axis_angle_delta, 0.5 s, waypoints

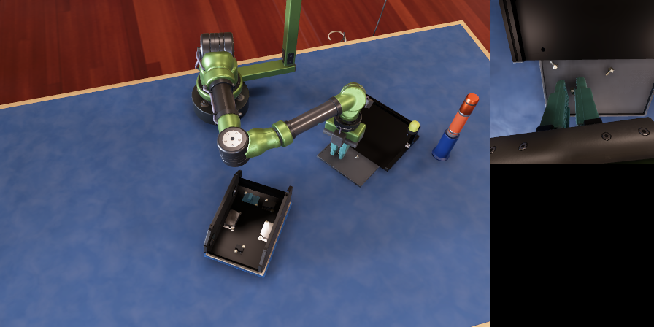R 267 274 15, 0 0 -100, 74 67 0, 14. Camera 962 -178 1086, -55 15 -82, 26 97 0

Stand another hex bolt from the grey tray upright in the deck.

position: -0.6 0.7 1.5; rotation: 0.00 0.65 0.76 0.6; gripper: 2.9
